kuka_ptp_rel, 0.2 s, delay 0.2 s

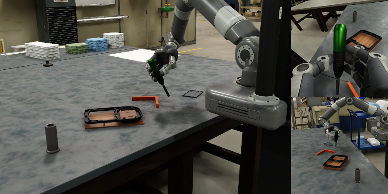R joints 7 53 -23 83 0 136 -104, 556 -13 180, -35 81 -47, 94 28 -21, 24, tips 0 -26 175, 30 21 178, 0 22 178, -30 22 178. Torso joints 704. Base. Camera -533 1065 542, 70 -64 -30, -68 -73 -1

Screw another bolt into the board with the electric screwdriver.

PTP_REL {A1 1.92, A2 -0.60, A3 1.67, A4 -1.40, A5 -5.97, A6 -2.33, A7 -4.34}
GRIP(9.3)
